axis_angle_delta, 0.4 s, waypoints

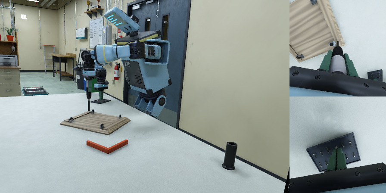R 320 -81 34, -1 5 -100, 92 39 1, 2. L 527 223 171, -1 1 -100, -1 -100 -1, 31. Base. Camera 966 1505 419, -55 -81 -20, -83 55 6

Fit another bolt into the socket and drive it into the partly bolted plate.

right position: 2.2 3.0 0.9; rotation: 0.91 0.37 -0.17 13.6; gripper: 0.0
left position: 0.0 0.0 -0.9; rotation: -0.99 -0.06 0.09 0.1; gripper: 0.0
base: 0.0 0.0 0.0
